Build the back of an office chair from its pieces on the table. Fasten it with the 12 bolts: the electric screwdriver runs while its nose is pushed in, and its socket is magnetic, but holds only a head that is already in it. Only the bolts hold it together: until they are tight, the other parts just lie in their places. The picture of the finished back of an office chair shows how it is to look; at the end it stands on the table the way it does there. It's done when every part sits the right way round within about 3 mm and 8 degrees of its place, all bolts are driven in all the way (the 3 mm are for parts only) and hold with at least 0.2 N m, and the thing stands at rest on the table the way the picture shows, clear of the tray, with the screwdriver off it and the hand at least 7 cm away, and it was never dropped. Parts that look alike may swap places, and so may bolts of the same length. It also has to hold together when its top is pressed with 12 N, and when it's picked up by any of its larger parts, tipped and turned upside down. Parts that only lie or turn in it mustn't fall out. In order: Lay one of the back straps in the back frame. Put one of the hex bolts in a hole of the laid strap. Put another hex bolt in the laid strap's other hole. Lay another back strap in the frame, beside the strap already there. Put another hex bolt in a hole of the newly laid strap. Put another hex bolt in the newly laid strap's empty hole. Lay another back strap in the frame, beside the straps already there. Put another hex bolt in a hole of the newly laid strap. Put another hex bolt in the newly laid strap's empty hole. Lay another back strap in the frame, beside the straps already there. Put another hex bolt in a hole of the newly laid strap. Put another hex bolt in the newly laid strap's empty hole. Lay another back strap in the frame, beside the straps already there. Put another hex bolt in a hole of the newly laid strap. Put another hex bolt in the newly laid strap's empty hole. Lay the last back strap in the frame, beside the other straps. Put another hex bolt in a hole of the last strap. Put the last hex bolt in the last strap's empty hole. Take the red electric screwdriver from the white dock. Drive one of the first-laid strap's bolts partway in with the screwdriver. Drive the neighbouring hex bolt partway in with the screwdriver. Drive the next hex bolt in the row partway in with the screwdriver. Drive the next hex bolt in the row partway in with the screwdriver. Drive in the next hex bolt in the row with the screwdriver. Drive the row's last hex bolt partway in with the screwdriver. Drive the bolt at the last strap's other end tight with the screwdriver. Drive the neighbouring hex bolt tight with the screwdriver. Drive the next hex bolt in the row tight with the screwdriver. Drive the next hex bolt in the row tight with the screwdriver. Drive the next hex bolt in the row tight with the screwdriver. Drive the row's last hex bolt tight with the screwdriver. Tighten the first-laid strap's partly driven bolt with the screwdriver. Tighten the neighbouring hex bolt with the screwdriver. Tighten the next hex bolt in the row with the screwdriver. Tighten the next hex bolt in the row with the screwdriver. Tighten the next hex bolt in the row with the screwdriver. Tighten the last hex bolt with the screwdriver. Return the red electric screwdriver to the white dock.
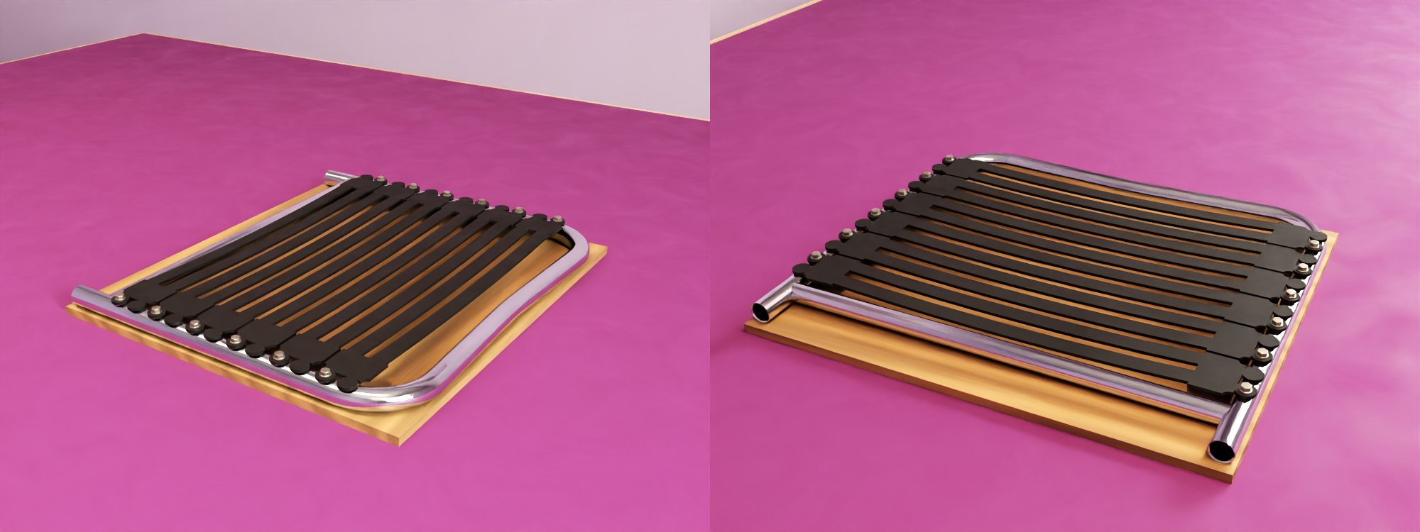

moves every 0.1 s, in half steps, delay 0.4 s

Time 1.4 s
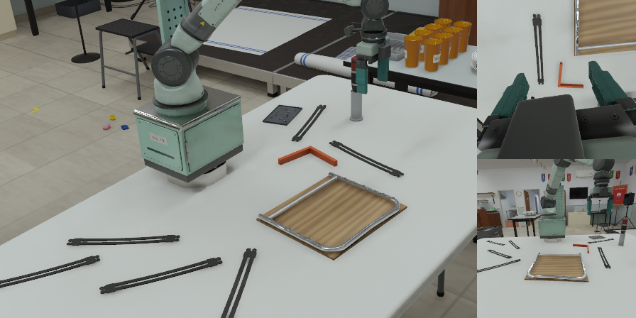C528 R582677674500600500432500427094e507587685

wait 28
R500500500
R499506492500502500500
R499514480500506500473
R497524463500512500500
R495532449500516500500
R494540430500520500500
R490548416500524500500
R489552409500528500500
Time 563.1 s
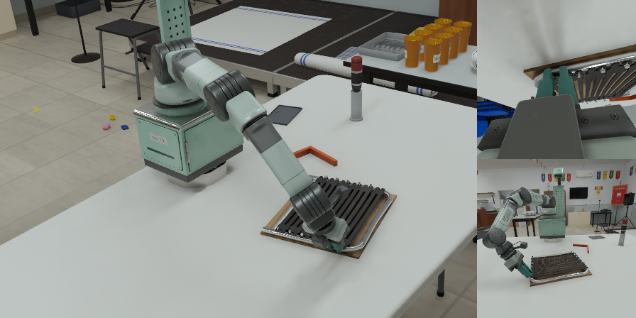C528 R543744584531585543419500558011e484650613

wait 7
R500498500
R502492502
R503484508498498500500
R505480523496492497500
R510478542493486495500
R516478561491480493500
R521480578489474490500
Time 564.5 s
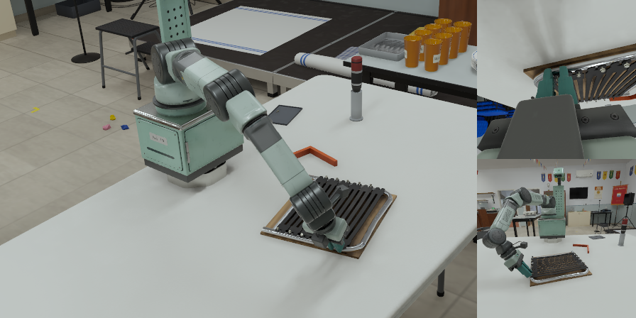C528 R543743584531585543419500558011e484647613

R521484592486470488500
R518488600484466488500
R514490603486466488500
R512492603486466488500
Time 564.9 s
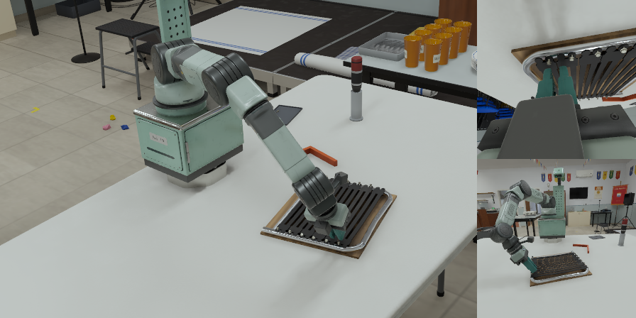C528 R546739594529586542413507548011e484635615

R513492607486466488500
R513496607486468488500
R511498607488468486500
R508498610488466486500
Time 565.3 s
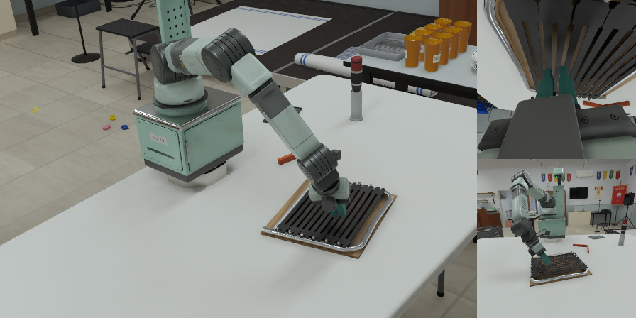C528 R549736615528588539405520524011e486623620

R505496608486466488500
R505498608486468488500
R503500607486468486500
R503500607488466486500
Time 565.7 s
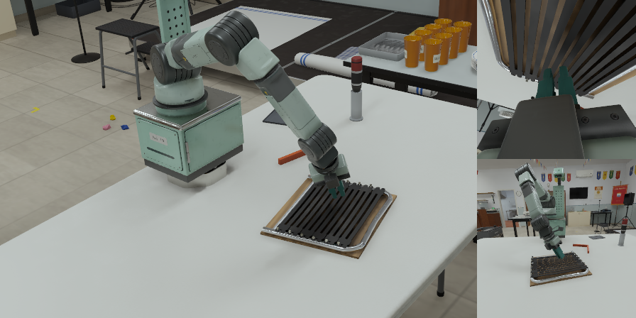C528 R552736635527589537404529502011e488618624

R501500609488466486500
R499500609486466488500
R497500609486466486500
R495502604486466486500
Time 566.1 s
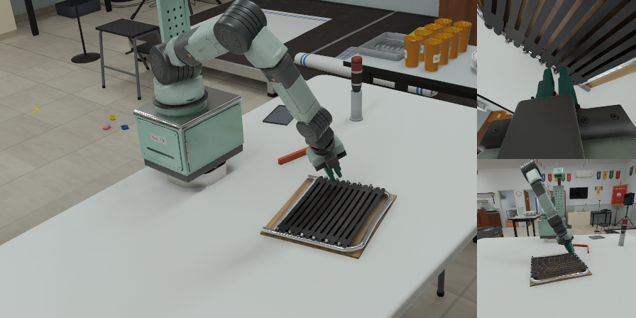C528 R553735658528590534410537476011e494613631

R493504606486464486500
R491502606486464486500
R491500608486464484500
R487500607486464484500
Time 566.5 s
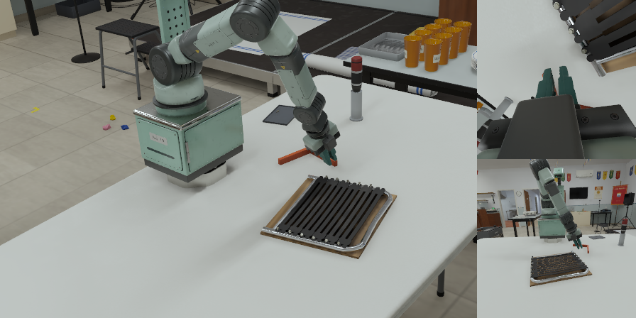C528 R552735684529590532426542448011e507609645

R484498609486462484500
R483496607486462482500
R483496605488464482500
R483496605488464482500
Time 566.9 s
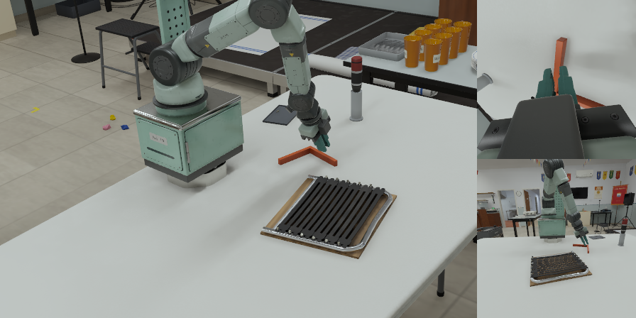C528 R551736703530590530444542429011e515608659

R480498608486462482500
R479500608486462482500
R477502608489462480500
R473502607489462480500
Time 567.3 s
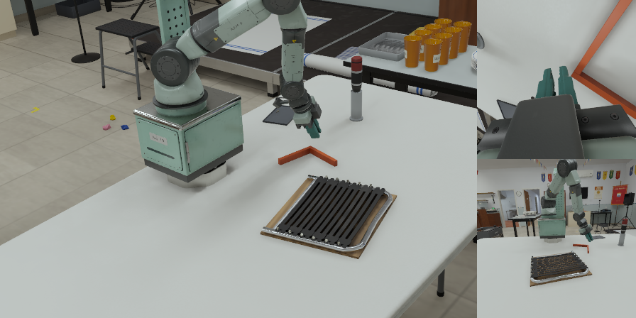C528 R547735729534589530475540412011e523605688

R471504603489462480500
R469506603489464480500e469508615
R467506604489464478500
R467506600491464479500
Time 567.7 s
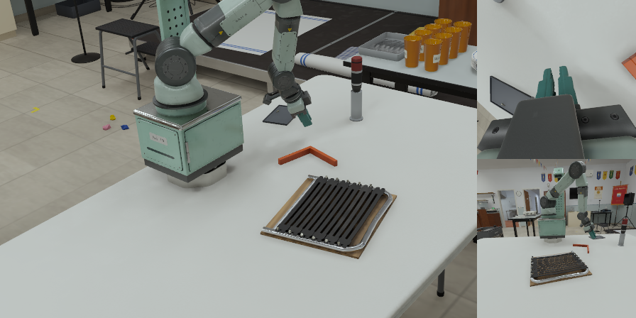C528 R543735749537587532502534406011e522606707

R463508602491464479500
R463508602491466479500
R461510602491464477500
R467514588491468479500
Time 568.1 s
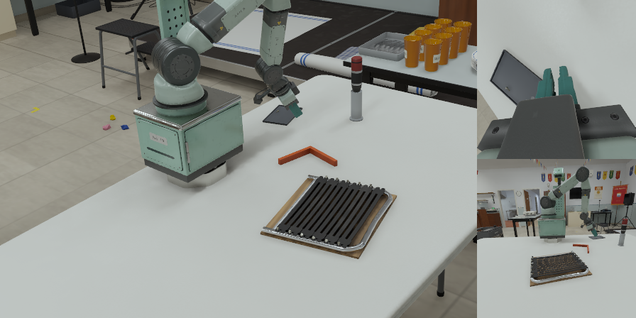C528 R535736774541584536536522409011e514608736

R471518573492474483500
R478518553496480487500
R487518533497488492500
R494516515499494496500
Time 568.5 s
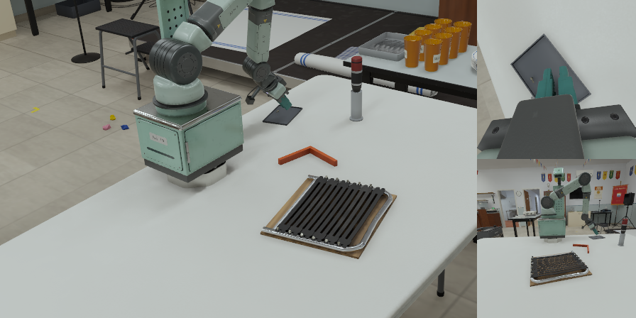C528 R528738795544579542561508421011e503613754

R495510505
R498506500
hold
hold
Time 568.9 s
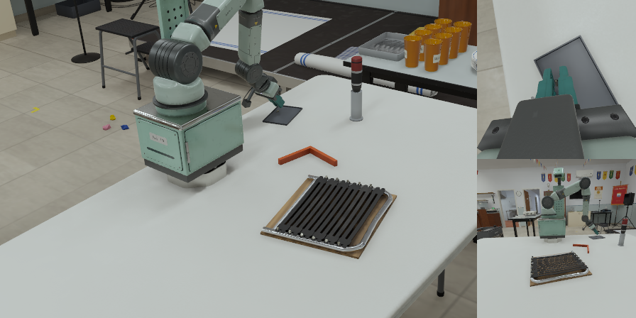C528 R524742805545577545570500429011e499618761

R500500500
hold
hold
hold
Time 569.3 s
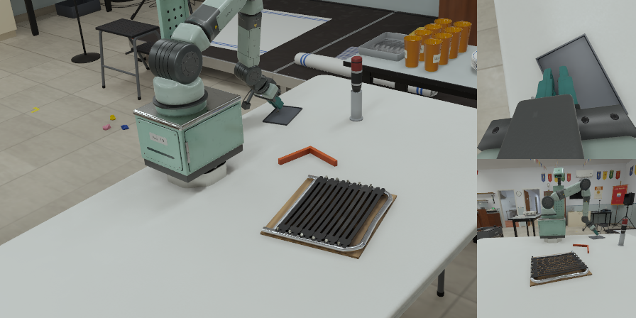C528 R523743805545577545571500429011e499618762

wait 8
R500502500
R500510500
R500518500
R500516500
R500508500
hold
R500500500
hold
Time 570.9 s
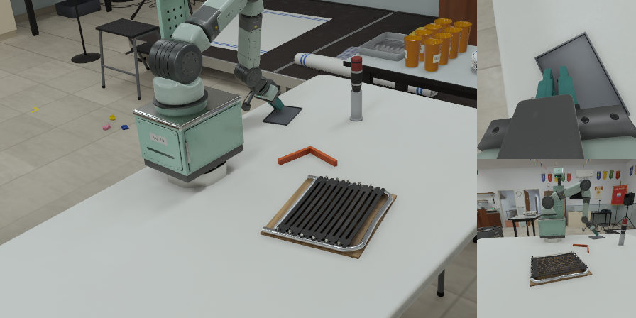C528 R523745805545577545571500429011e500620762

hold
hold
R500502500
R500504500
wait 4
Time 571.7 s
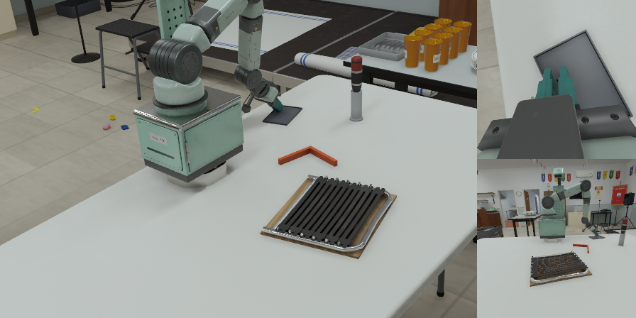C528 R523747805545577545571500429011e500622762

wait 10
R500502500500500500496
hold
hold
R500502500500500500497
hold
hold
hold
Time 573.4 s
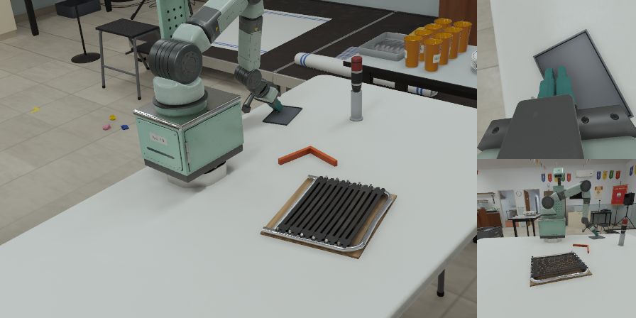C528 R523747805545577545571500429006e500622763

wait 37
R500500500
R500494498
R500482498500502500500
R499462496500504498500
R495444493500508498500
R493426489501514496500
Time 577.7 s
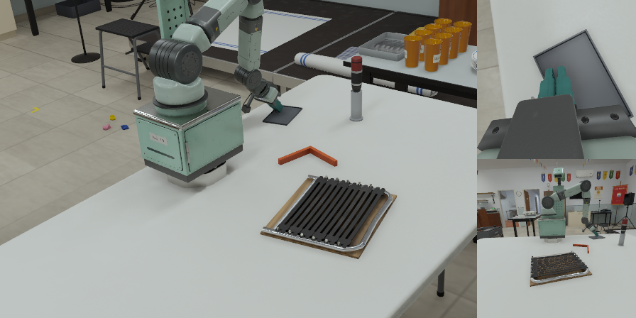C528 R523746805545577545571500429006e500621762

R492412487501520496500
R491410479503528494500
R490418472503536494500
R490436470501544494500e438452495
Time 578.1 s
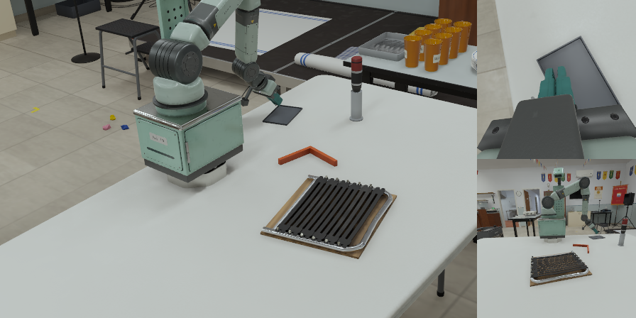C528 R523738803548576544568499426006e497615761

R492456473501550494500e458472500
R497478477503554496500e483496506
R502496484502558498500e502514512
R508516497502556502500
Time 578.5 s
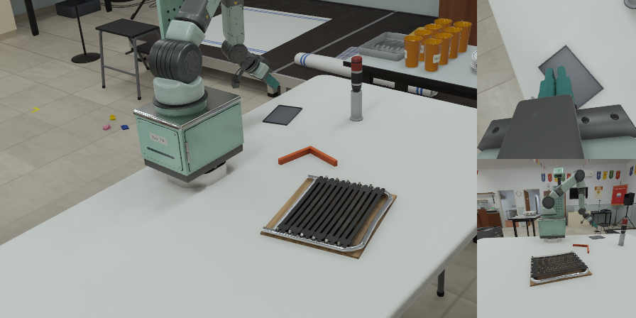C528 R521718798561573530546499411006e482597758

R511530506501554504500
R512552512501548506500
R512570514501540506500
R512584514501532506500
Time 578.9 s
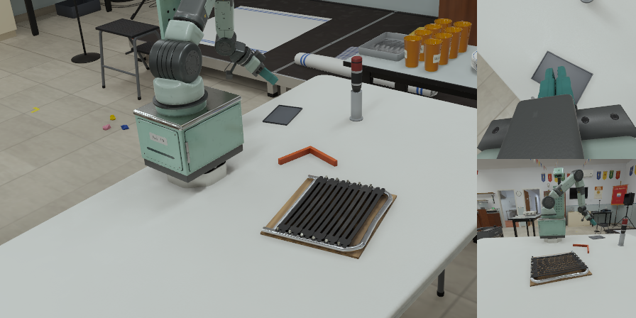C528 R521716795569572508512500401006e480597759

R510586512501524504500
R509578509501516504500
R507560507501510504500
R505536505
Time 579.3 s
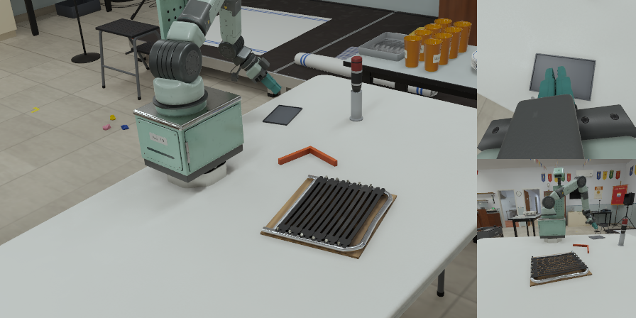C528 R524730798565575485477500403006e485614768

R502520500500502500500
hold
R500502500
hold
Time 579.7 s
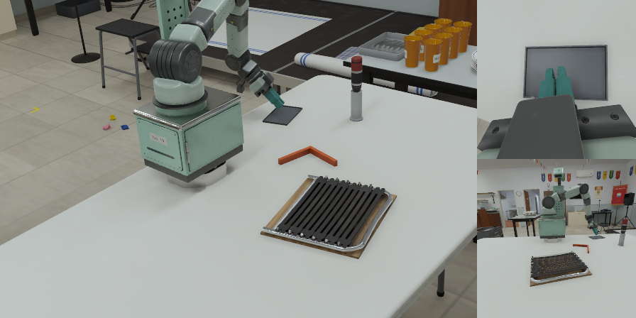C528 R525742799561577479468500405006e488625772

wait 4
R500502500
hold
R500504502
R500504502
R500504500
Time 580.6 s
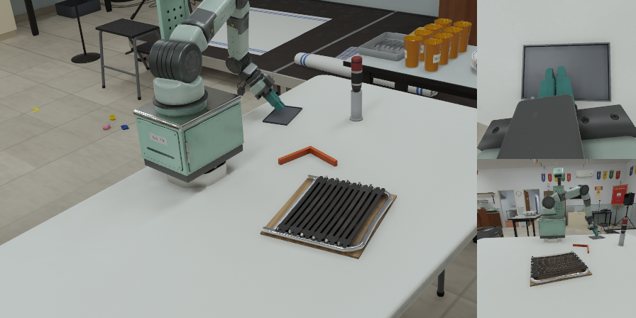C528 R525744799561576479468500405006e489627773

R500504498
R500504500
R500504500
R500504500
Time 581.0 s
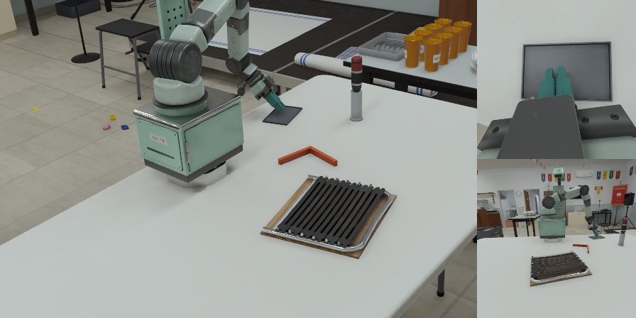C528 R525745799561576479468500405006e489628773

R500504500
R500504500
hold
R500502500
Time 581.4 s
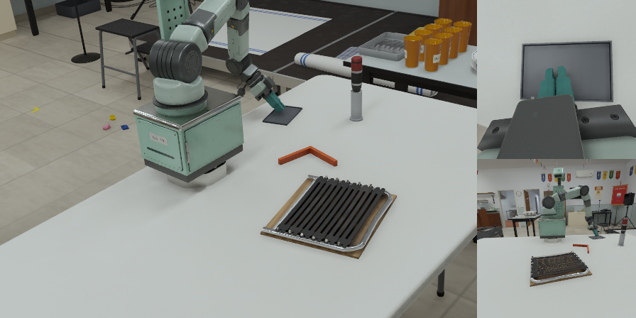C528 R525746799561576479468500405006e489629773

R500502500
R500504500
R500504500
R500500500
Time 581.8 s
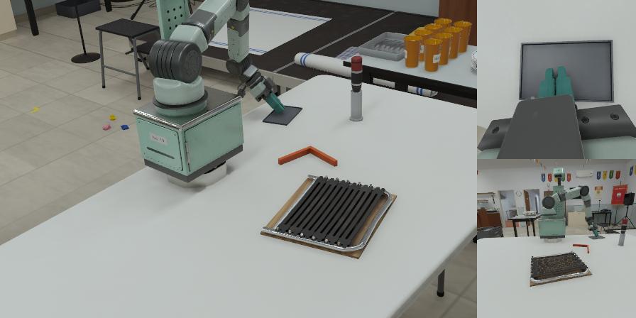C528 R525746799561576479468500405006e489629773

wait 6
R500500500500500500506
hold
hold
hold
hold
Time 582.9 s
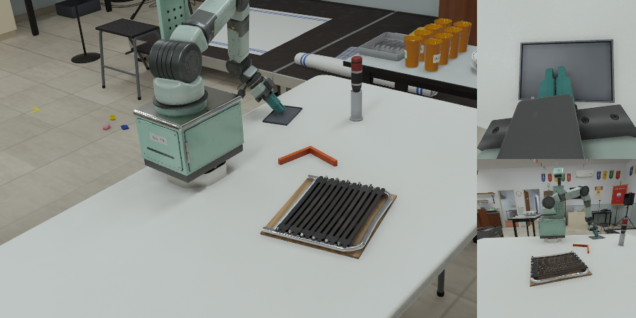C528 R525747799561576479468500405006e489629773

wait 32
R500496500
R500490502500498500500
R505486511500492502500
R509486520501484504500
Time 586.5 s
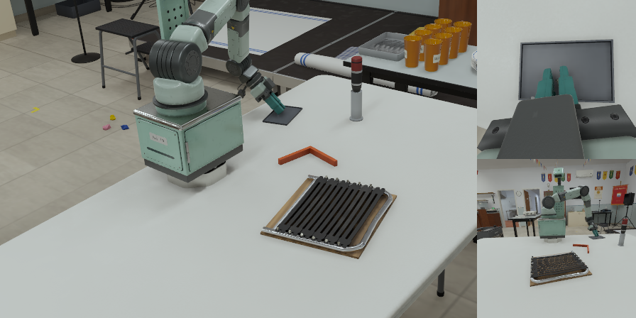C528 R525747799561576479468500405012e489629773

R516490533501472508500
R520492543501462510500
R525496554499454510500
R522502558499446510500
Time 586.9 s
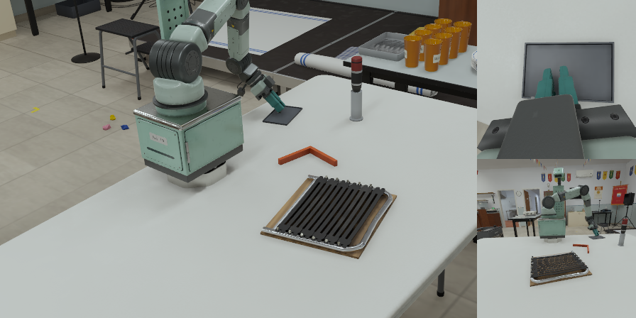C528 R526744801561577483473500404012e489627772

R518504557499444510500
R515502553499442510500
R511500548497442508500
R508498544497442508500
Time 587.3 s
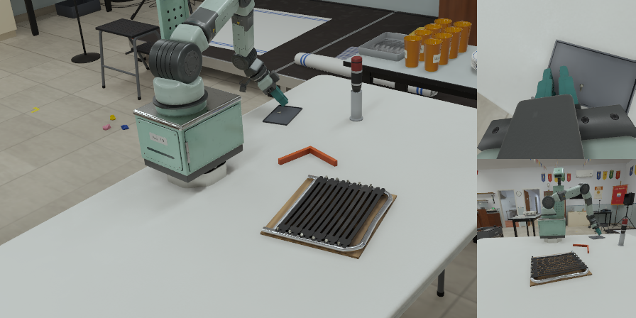C528 R531744812558582502506498400012e493625769

R503498539497442510500
R499500532497442510500
R496500528501444510500
R493500523502444512500
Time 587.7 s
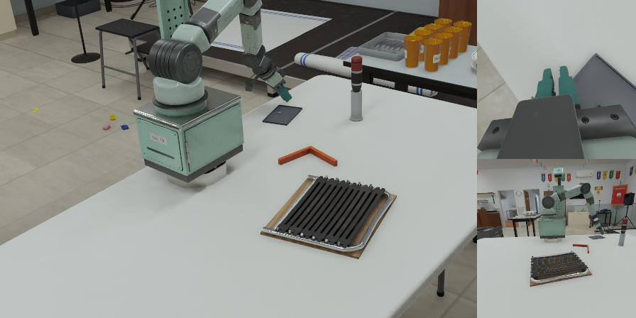C528 R533744822547585522547497412012e497625766

R491500519504442513500
R489498521507442511500
R490498515509442509500e499510504
R486498510509444507500
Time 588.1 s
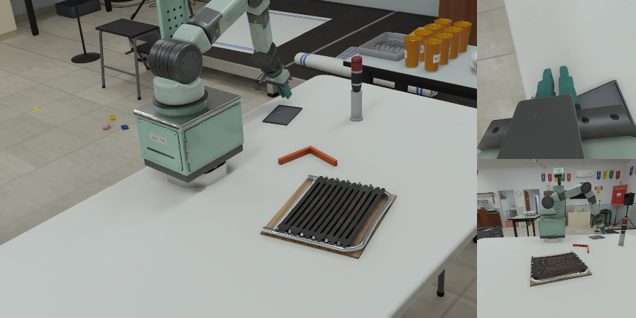C528 R532744828531588536575500434012e501624763

R490498503511444506500
R486500496512444504500
R486500488510442499500
R484498486510444497500
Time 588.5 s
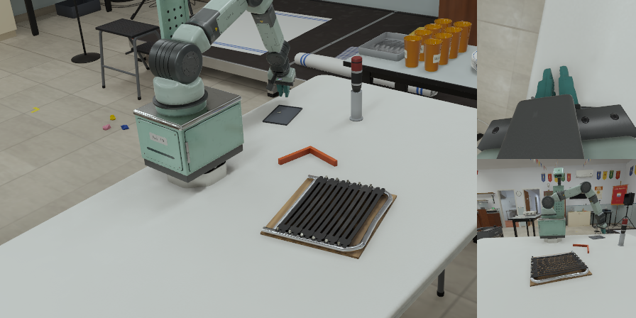C528 R530743831503587549597509476012e501626764

R485500476508444497500
R486500468508442497500
R485498462508442497500e516512486
R484496455508442497500
